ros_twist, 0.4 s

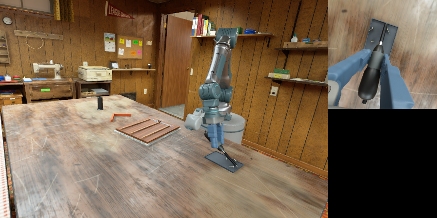R 488 274 829, -1 28 -96, 100 1 0, 30. Base. Camera 1193 682 1213, -64 -71 -28, -75 66 7

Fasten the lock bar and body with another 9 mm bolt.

twist: {linear: {x: -0.010, y: -0.017, z: 0.008}, angular: {x: 0.00, y: 0.00, z: 0.00}}
gripper: {position: 0.021}
cmd_vel: {linear: {x: 0.000, y: 0.000}, angular: {z: 0.000}}
